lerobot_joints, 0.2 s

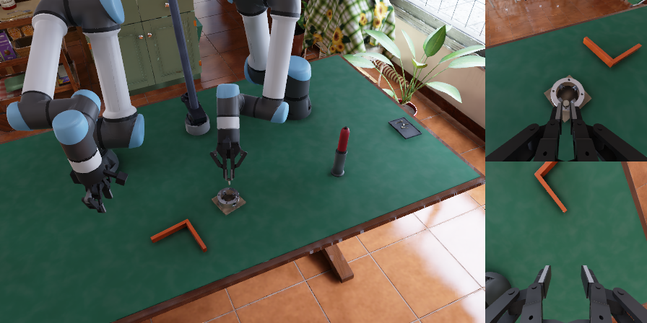R joints -18 -17 126 109 90 -78, 430 -400 962, 1 0 -100, 87 -50 0, 46. L joints 44 19 137 195 103 16, 378 -2 849, 60 -27 -75, -41 -91 0, 11. Camera 1264 -281 1825, -66 25 -71, 38 92 -4
{"right_j1.pos": -18.1, "right_j2.pos": -17.3, "right_j3.pos": 126.2, "right_j4.pos": 109.0, "right_j5.pos": 89.9, "right_j6.pos": -78.0, "right_grip.pos": 54, "left_j1.pos": 44.3, "left_j2.pos": 19.0, "left_j3.pos": 137.1, "left_j4.pos": 195.2, "left_j5.pos": 103.0, "left_j6.pos": 15.6, "left_grip.pos": 13}

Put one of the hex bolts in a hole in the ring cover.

{"right_j1.pos": -18.0, "right_j2.pos": -17.3, "right_j3.pos": 126.2, "right_j4.pos": 109.0, "right_j5.pos": 89.9, "right_j6.pos": -78.0, "right_grip.pos": 54, "left_j1.pos": 44.0, "left_j2.pos": 19.9, "left_j3.pos": 137.2, "left_j4.pos": 196.2, "left_j5.pos": 102.5, "left_j6.pos": 15.7, "left_grip.pos": 8}
